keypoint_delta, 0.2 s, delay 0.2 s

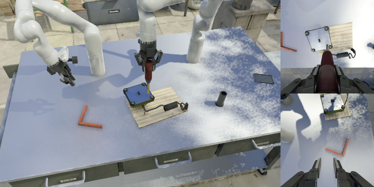R -342 823 838, 34 94 7, 20 1 -98, 31. L 42 760 861, 4 98 -20, 98 0 19, 38. Camera 1064, 0 74 67, 100 0 0

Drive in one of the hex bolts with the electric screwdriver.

L503500498463501493538501507
